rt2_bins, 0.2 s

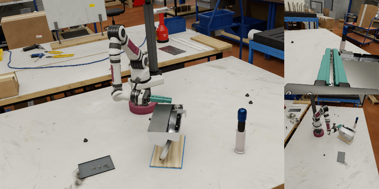R 339 10 202, 54 83 -13, 84 -54 0, 6. Camera 1382 -471 818, -85 29 -45, 37 92 -10

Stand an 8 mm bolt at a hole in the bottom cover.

0 128 127 126 128 128 128 255
